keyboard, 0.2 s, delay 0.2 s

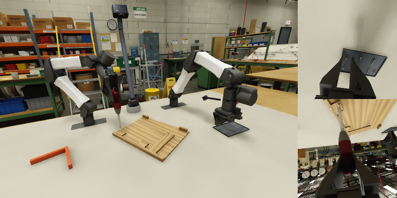R -168 207 620, 54 55 -63, 76 0 66, 35. L 343 365 627, 0 100 0, 93 0 38, 24. Camera 1161, -2 33 94, 100 5 0

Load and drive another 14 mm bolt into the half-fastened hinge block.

R> d1 f1 x10 L> f3 x11
